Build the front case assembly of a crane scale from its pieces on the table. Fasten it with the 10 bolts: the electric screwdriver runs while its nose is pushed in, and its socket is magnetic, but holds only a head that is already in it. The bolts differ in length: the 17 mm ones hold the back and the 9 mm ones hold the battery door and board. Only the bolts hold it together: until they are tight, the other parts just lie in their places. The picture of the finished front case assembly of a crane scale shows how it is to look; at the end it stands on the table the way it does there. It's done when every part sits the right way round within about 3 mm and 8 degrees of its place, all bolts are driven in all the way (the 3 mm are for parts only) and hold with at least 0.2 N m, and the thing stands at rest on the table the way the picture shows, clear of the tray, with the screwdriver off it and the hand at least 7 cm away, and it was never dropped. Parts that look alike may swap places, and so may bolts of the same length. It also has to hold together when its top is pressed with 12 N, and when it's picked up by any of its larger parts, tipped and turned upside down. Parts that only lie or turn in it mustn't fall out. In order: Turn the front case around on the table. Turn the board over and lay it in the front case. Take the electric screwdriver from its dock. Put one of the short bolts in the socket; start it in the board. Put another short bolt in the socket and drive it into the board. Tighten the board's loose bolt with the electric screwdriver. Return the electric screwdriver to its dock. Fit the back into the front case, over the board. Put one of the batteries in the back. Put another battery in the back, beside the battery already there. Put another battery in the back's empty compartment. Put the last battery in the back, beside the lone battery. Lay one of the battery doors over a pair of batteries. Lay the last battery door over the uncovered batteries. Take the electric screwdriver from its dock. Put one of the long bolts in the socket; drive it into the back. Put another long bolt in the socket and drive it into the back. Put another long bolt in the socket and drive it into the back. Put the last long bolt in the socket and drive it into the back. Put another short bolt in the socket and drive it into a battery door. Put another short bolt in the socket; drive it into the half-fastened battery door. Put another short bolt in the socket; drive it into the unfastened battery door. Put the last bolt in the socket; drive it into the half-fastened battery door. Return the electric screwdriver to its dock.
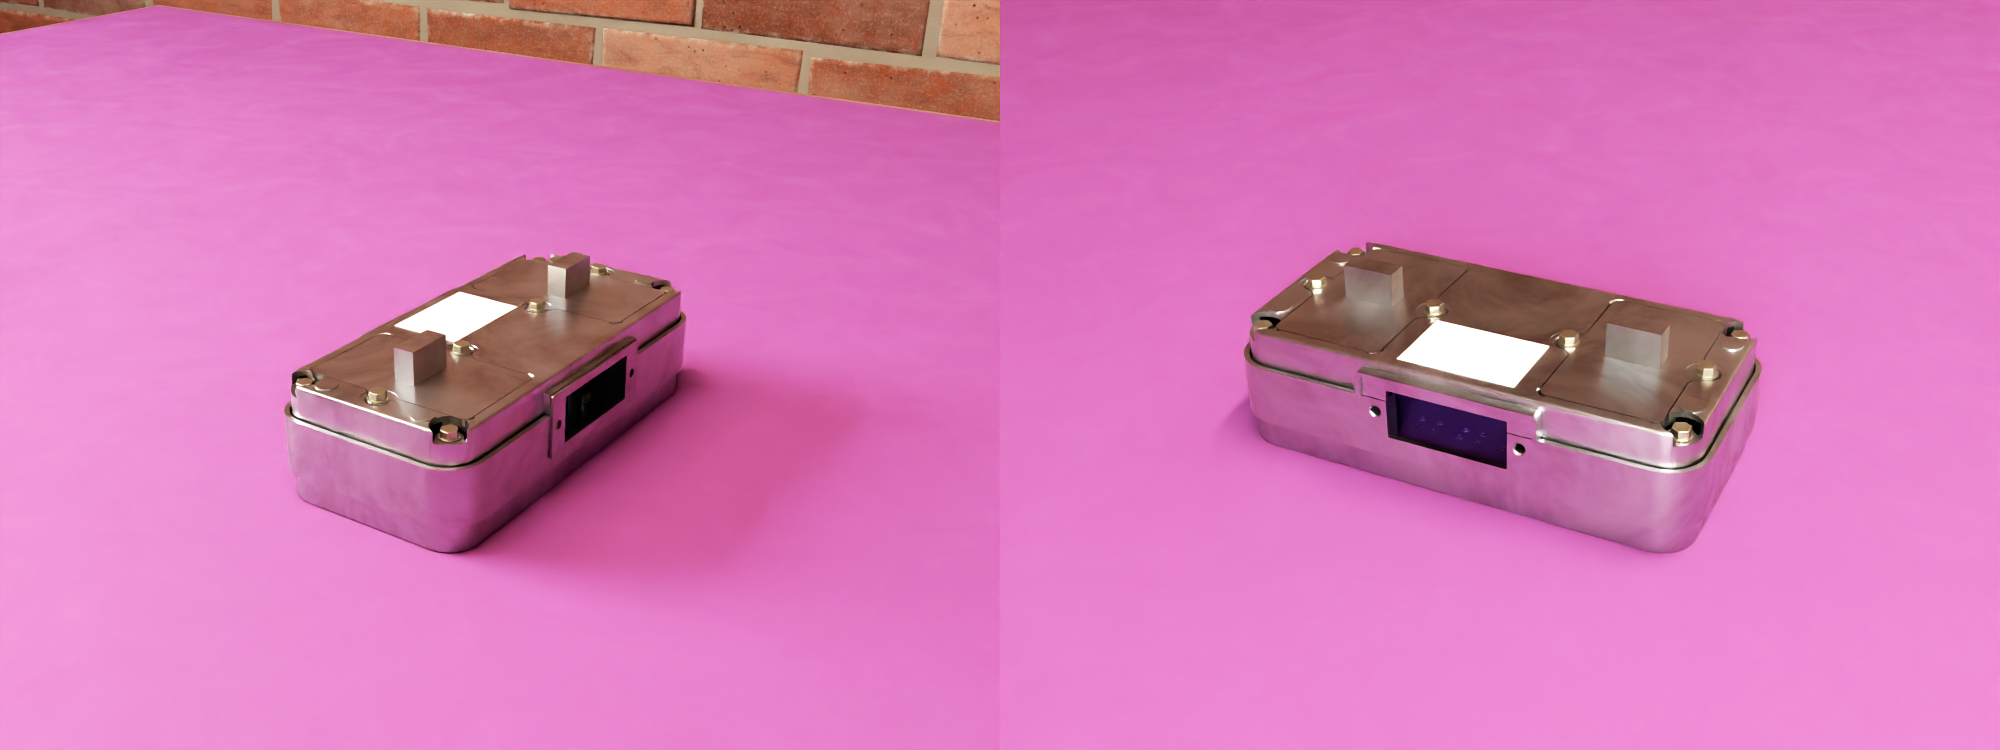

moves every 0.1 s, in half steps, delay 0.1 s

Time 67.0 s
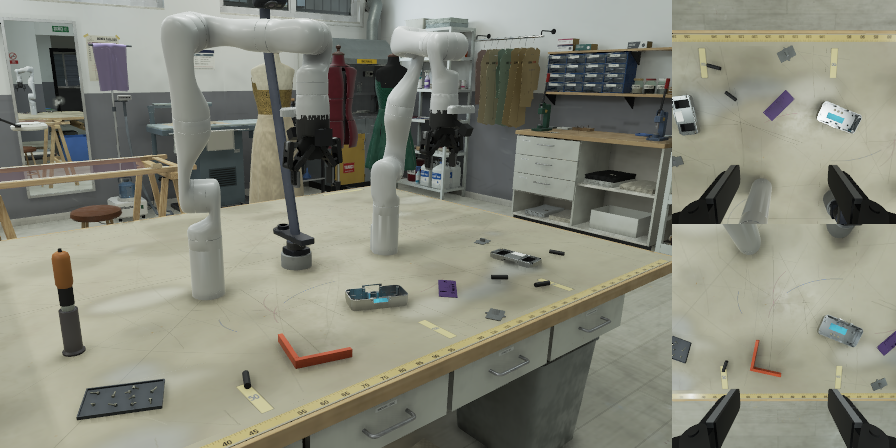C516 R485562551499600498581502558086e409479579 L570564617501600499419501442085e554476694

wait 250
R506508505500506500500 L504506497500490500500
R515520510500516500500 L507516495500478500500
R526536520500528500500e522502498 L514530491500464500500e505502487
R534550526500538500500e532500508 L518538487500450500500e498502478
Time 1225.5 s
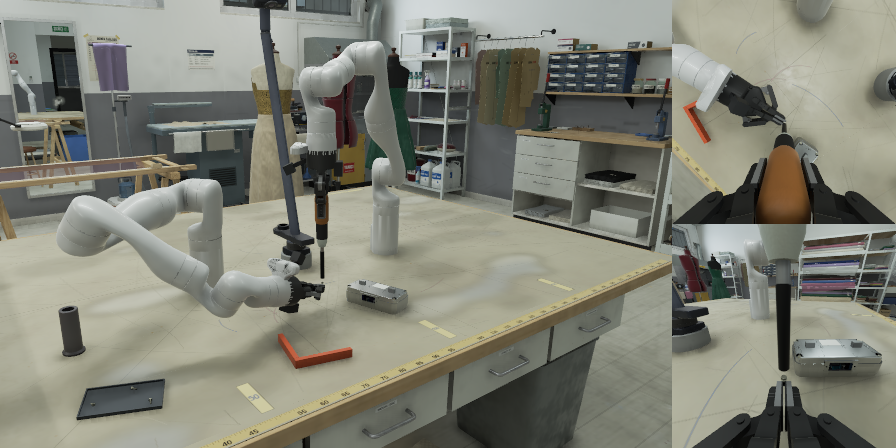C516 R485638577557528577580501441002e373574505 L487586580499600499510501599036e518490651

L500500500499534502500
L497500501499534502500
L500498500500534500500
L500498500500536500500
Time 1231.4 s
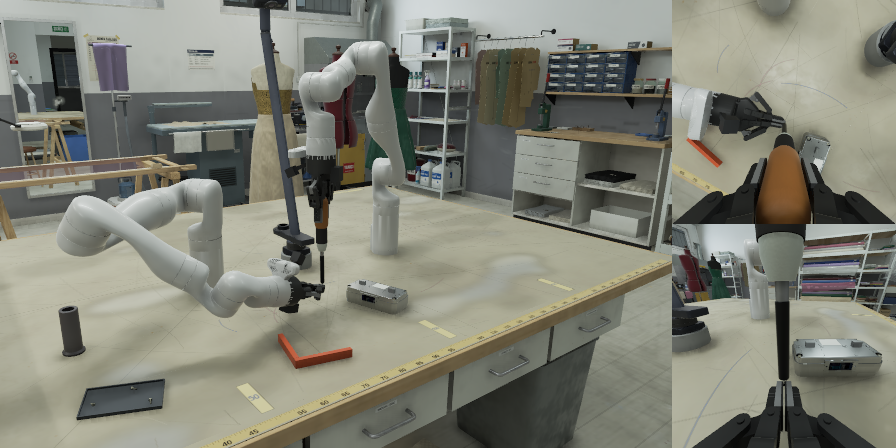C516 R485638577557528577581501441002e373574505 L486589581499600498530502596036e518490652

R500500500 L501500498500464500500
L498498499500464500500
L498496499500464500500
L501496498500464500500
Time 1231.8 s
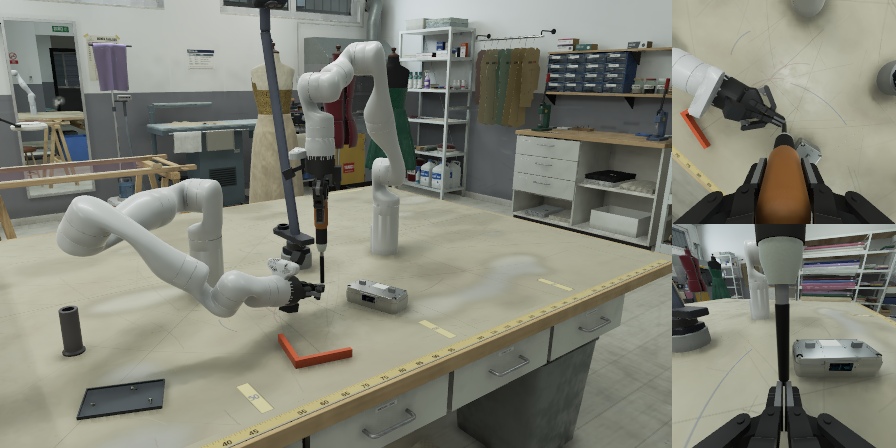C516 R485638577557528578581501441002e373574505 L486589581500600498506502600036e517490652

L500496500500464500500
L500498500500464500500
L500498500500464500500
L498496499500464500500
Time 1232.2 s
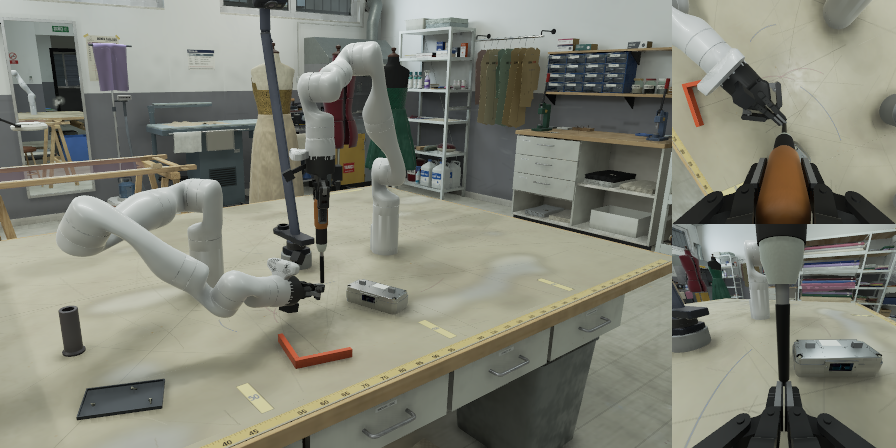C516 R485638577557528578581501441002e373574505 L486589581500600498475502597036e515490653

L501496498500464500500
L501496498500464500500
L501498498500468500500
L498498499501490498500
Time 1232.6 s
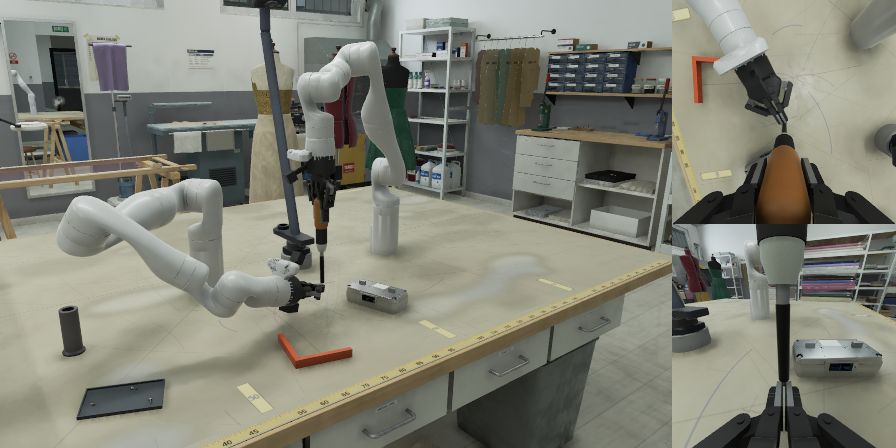C516 R485638577557528578581501441002e373574505 L487589580500600498450502587036e513491653

L500498500500510500500
L502498501500512500500
L502498501
hold
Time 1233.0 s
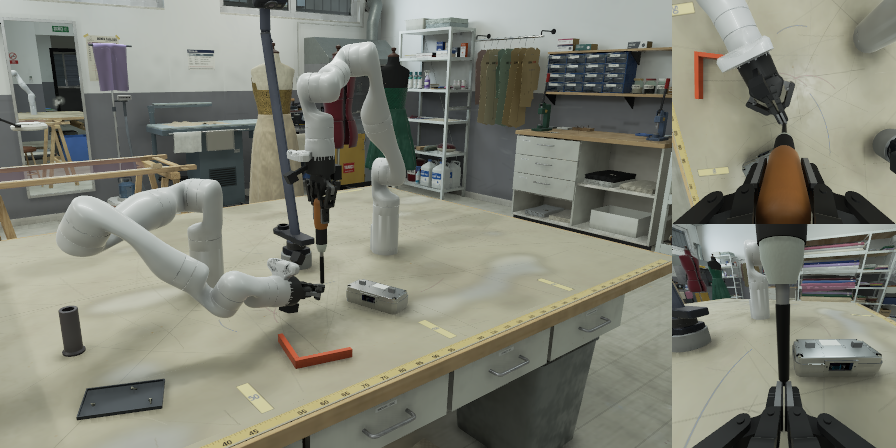C516 R485638577557528577580501441002e373574505 L487589580500600498452502588036e513491653

hold
hold
hold
L500498500
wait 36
R500500500500500500503
hold
hold
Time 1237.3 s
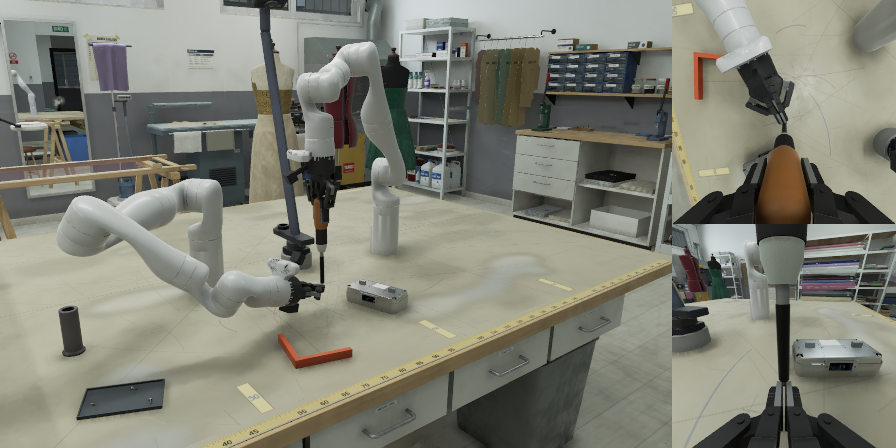C516 R485638577557528577580501441003e373574505 L487589580501600498452502588036e513491653

hold
hold
hold
hold
hold
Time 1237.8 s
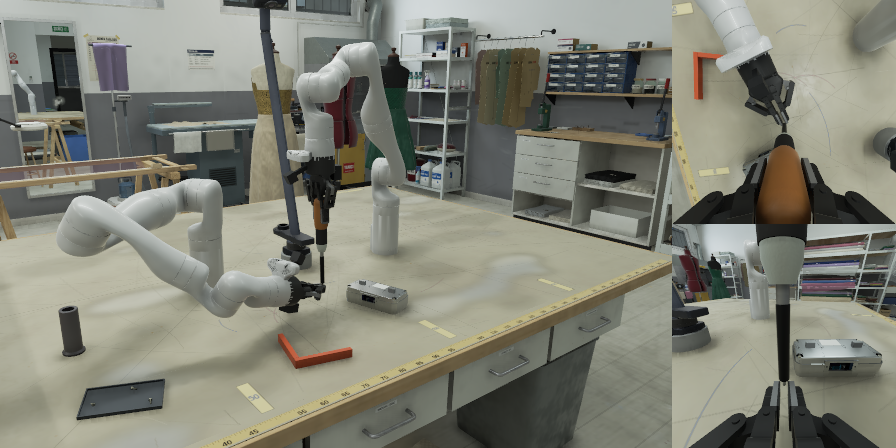C516 R485638577557528577580501441008e373574505 L487590580501600498452502588036e513491653

hold
hold
hold
hold
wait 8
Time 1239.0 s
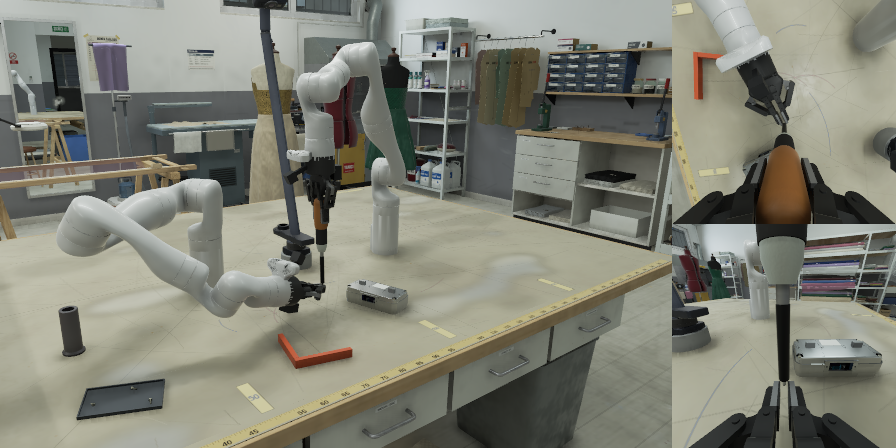C516 R485638577557528577580501441008e373574505 L487590580501600498452502588036e513491653

hold
hold
hold
hold
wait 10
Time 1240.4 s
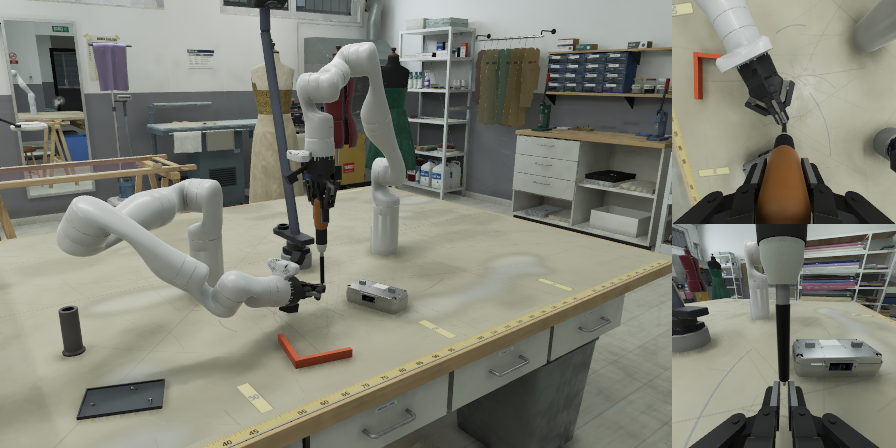C516 R485638577557528577580501441008e373574505 L487590580501600498452502588036e513491653

hold
hold
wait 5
L502498501
L508496511
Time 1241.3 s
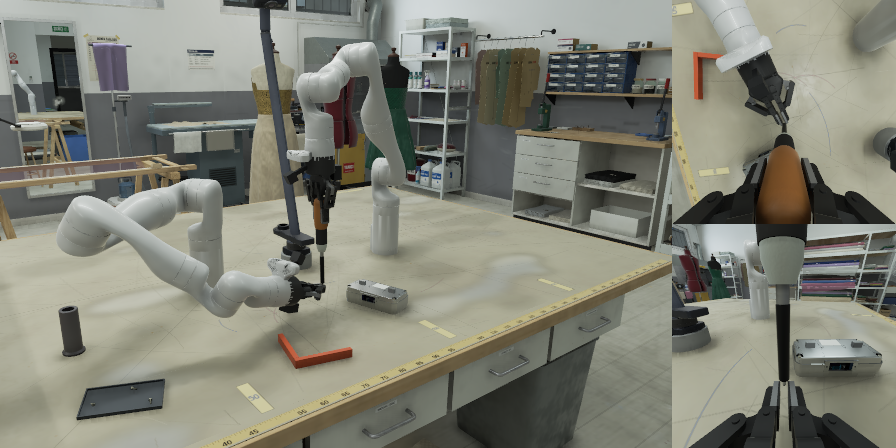C516 R485638577557528577580501441008e373574505 L487590580501600498452502588036e513491653

L518494521499500502500
L533494533
L550494542499500502500
L565496549
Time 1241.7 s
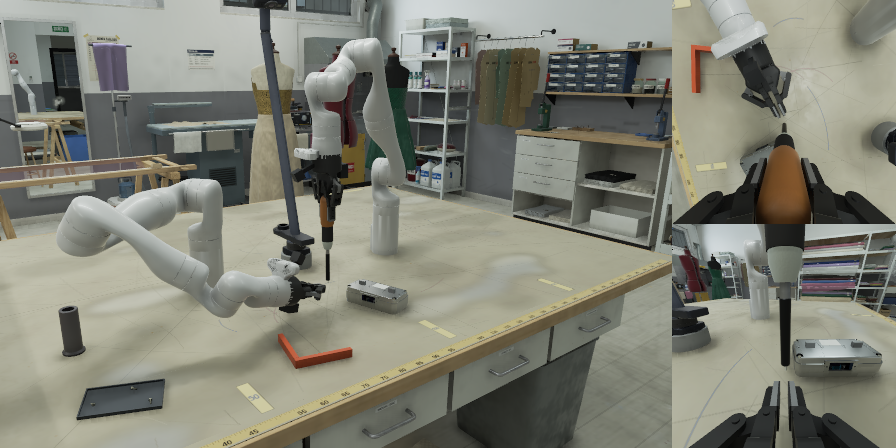C516 R485638577557528577580501441008e373574505 L493589587500600498453502588036e518486660

L575496550500502500500
R510498498497500501500 L570500547
R524494497495500504500 L557502538
R541488494492500507500 L535510525
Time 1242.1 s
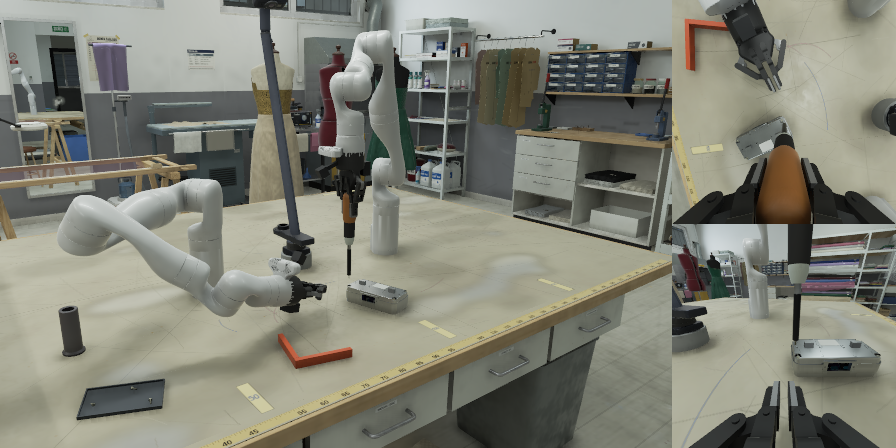C516 R488637577556530577581501441008e375572504 L508589597499600497454502589036e526481670

R555486490486500509500 L515520510
R570482491483500511500 L504516502
R581482492481500515500
R586486504481500515500
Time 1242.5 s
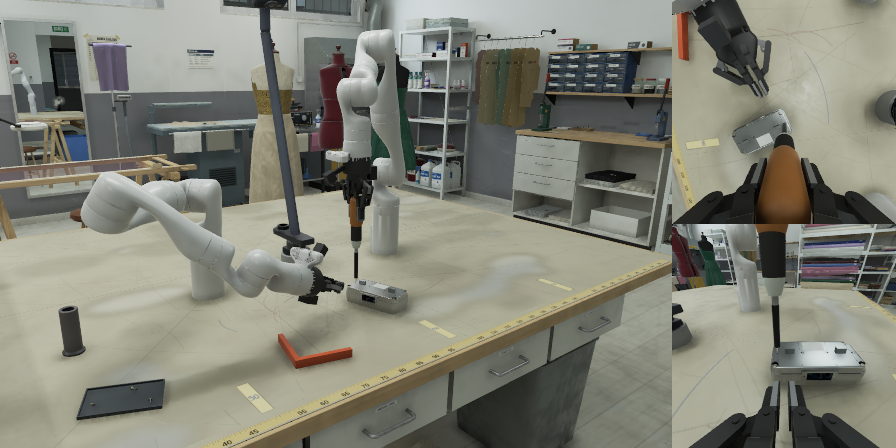C516 R502634575553543573581501441008e394557503 L510593598500600498453502588036e527481669

R585494515481500515500
R572502526483500511500
R556508527486502509500
R534514522490502506500
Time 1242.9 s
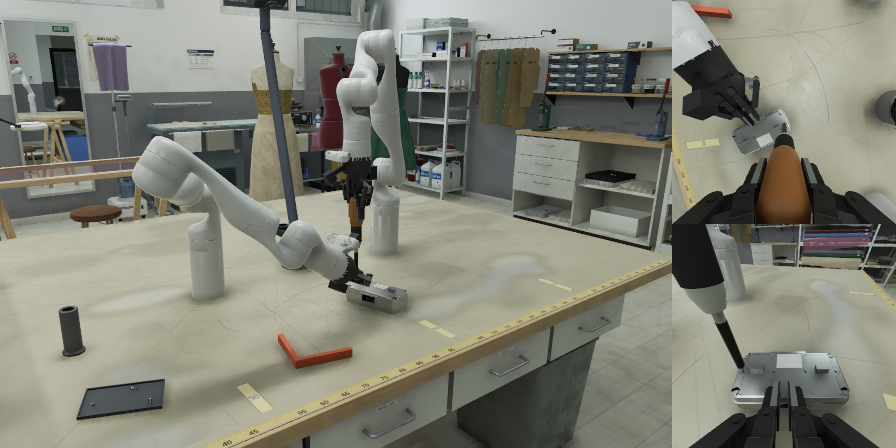C516 R517634580548556567581502441008e417544507 L510593598500600498453502588036e527481669

R518518514
R506514505
hold
hold
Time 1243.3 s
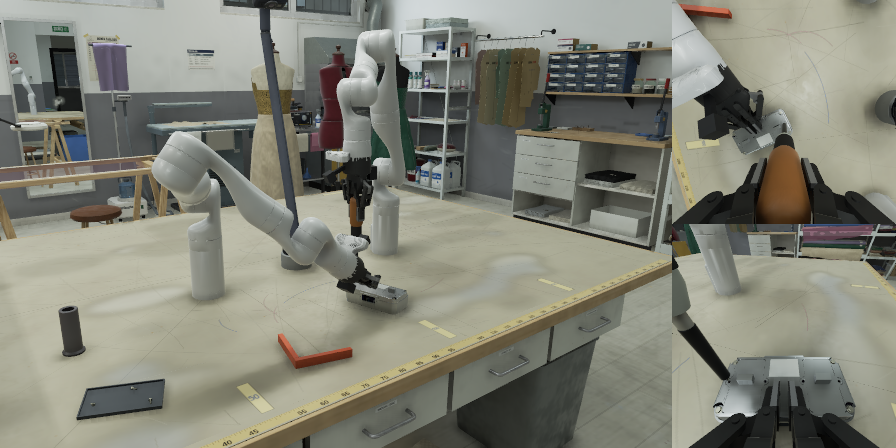C516 R520636582548558566580501441008e421543507 L510593598500600498453502588036e527481670

hold
hold
hold
hold
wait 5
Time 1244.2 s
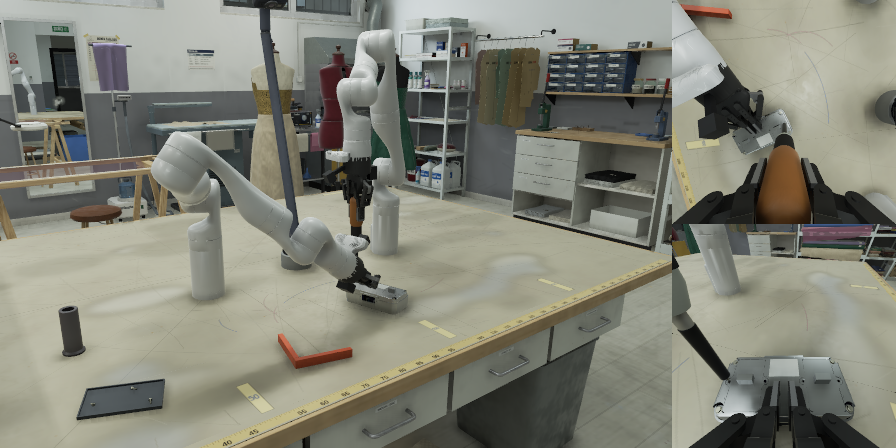C516 R520636582548558566580501440008e421543507 L510593598500600498453502588036e527481670

hold
hold
hold
hold
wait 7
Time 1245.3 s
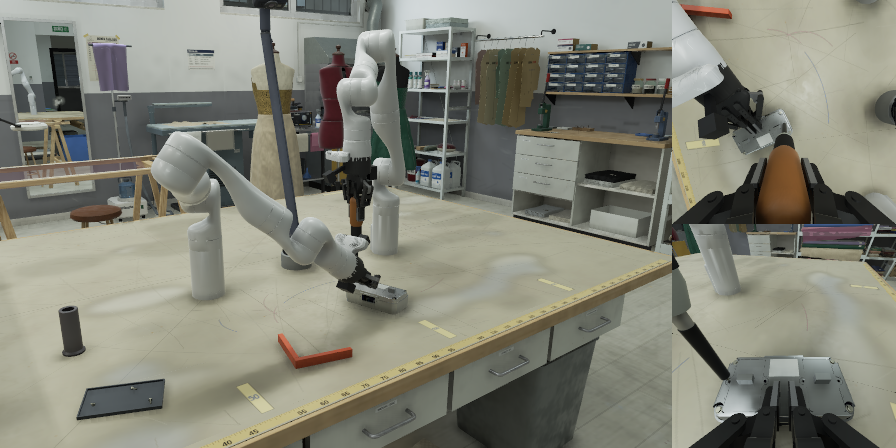C516 R520636582548558566580501440008e421543507 L510593598500600498453502588036e527481670

hold
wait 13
L500498500502500501500
L501500498
L501502498
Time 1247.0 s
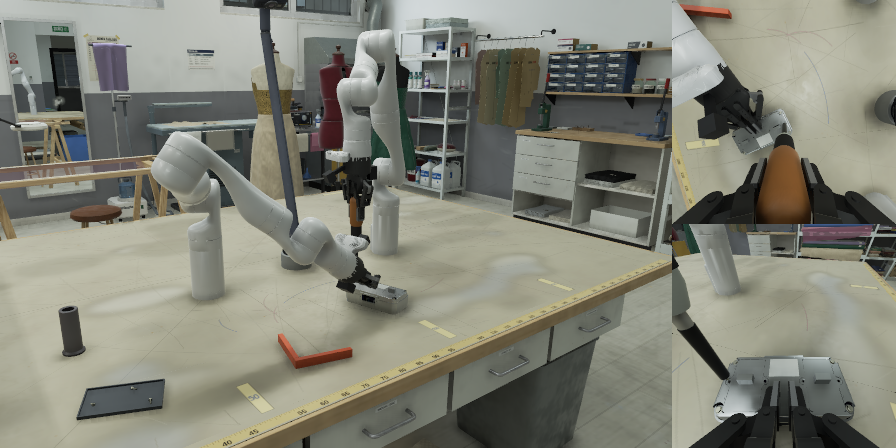C516 R520636582548558566580501440008e421543507 L510593598499600498453501588036e527481669

L500502500
hold
hold
hold
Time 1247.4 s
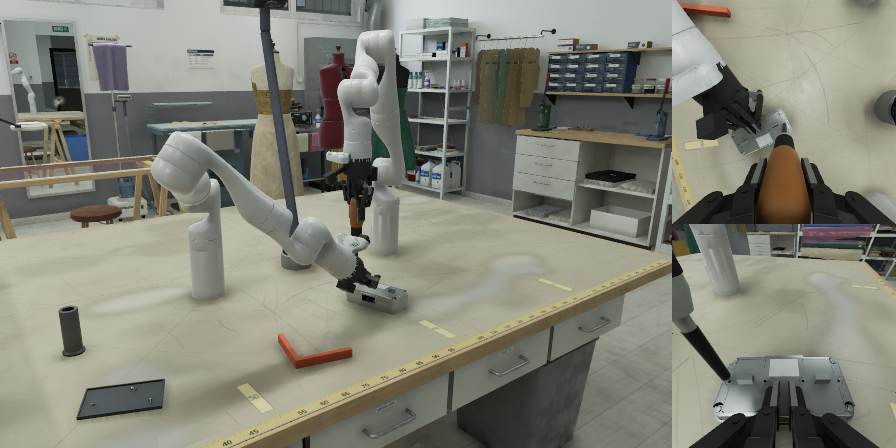C516 R520636582548558566580501440008e421543507 L510593598499600498453501588036e527481669

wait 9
L498498499
L496498498
L496500498501500498500
L498504499
L500506500
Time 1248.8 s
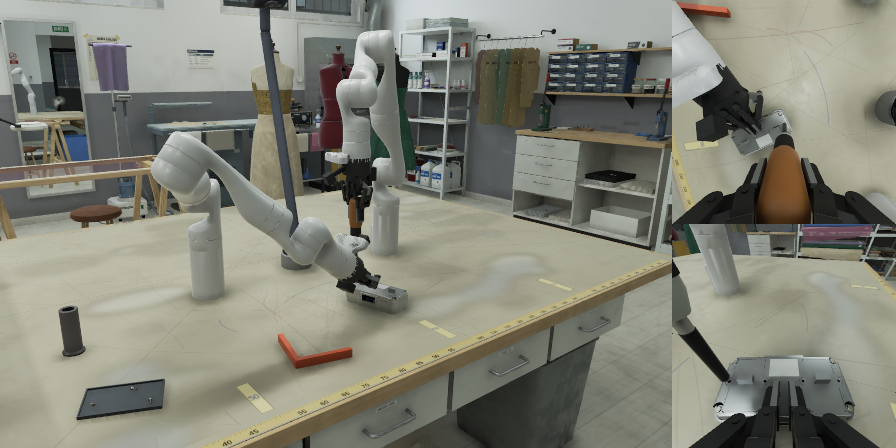C516 R520636582548558566580501440008e421543507 L510594597500600499453501588036e526481668

L502504501
L502502501
L500500500
hold
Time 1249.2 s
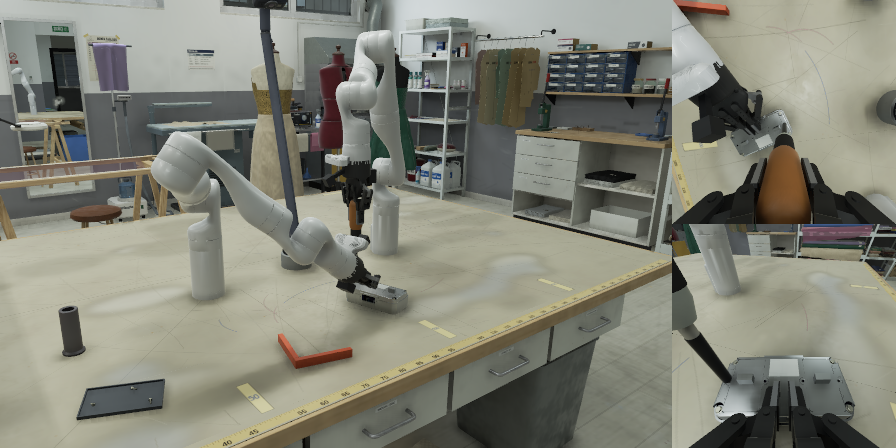C516 R520636581548558566580501440008e421543507 L510595598500600499453501588036e526482668

hold
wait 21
R500502500
R500504500 L500500500
R500506500
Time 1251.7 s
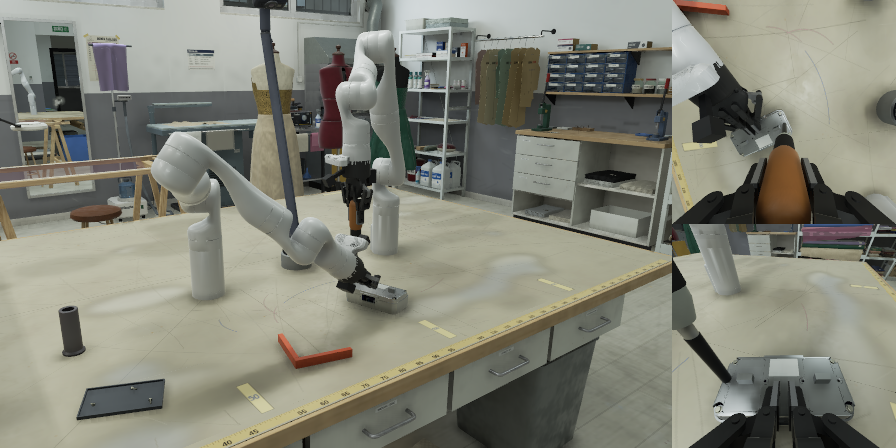C516 R520637581548558566580501440008e421544507 L510595598500600499453501588036e526482668

R500506500 L500500500
R500508500 L500500500
R500510500 L500502500
R500512500 L500504500
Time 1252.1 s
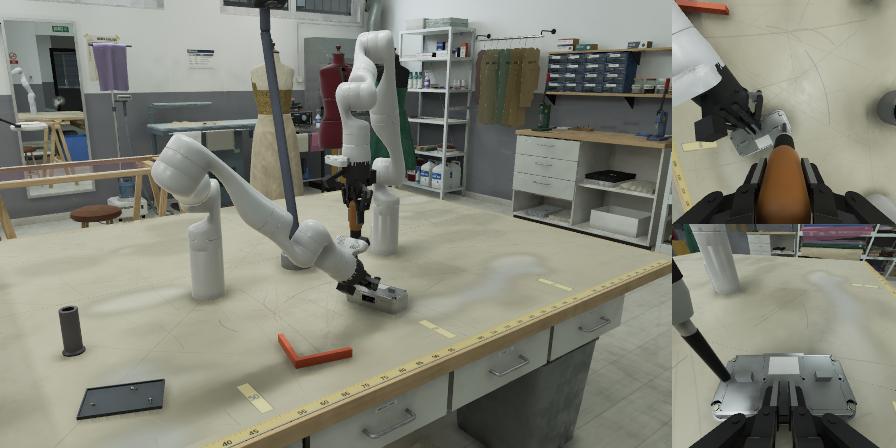C516 R520638581548558566580501441008e421545507 L510595598500600499453501588036e526482667

R500514500 L500506500
L500512500
L500516500
L500514500
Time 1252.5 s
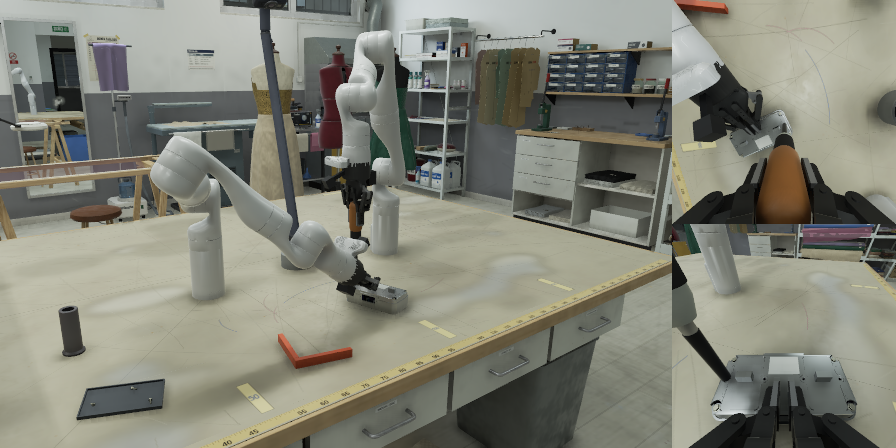C516 R520638581548558566580501441008e421545507 L510596597500600499453501588036e525482667

hold
L502512501
hold
hold
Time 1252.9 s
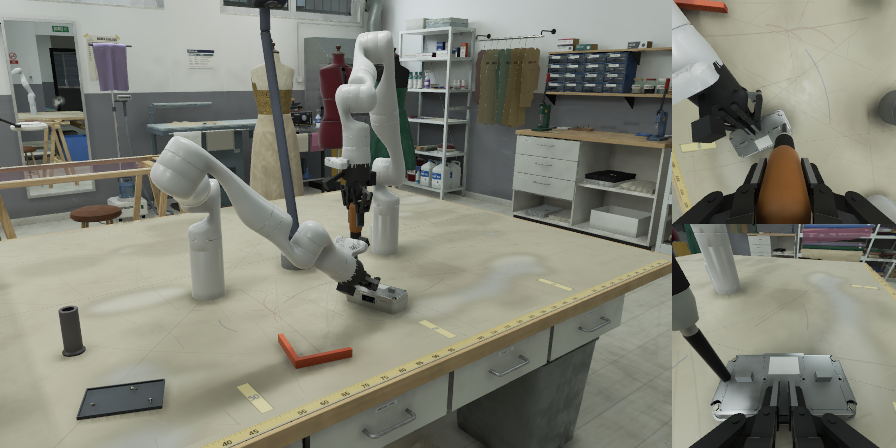C516 R520638581548557566581501441008e421546506 L510597597500600499453501588036e525482666

L499512502
hold
hold
hold
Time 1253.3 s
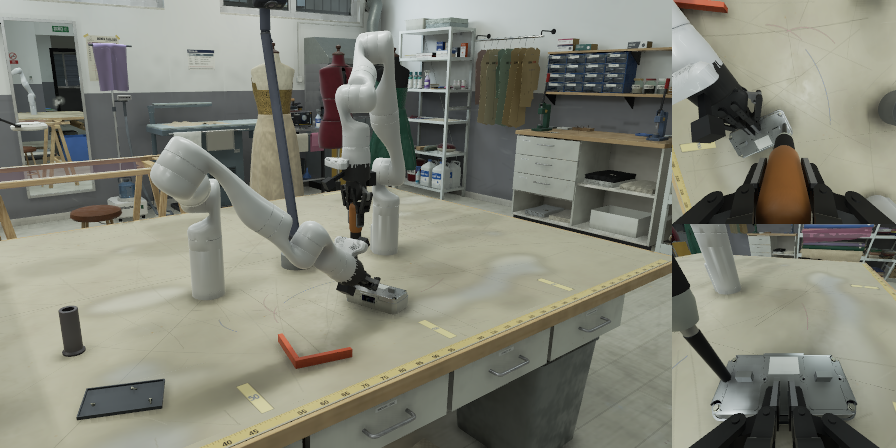C516 R520638581548557566581501441008e421546506 L510597597500600499453501588036e525482666

hold
hold
L502512501
hold
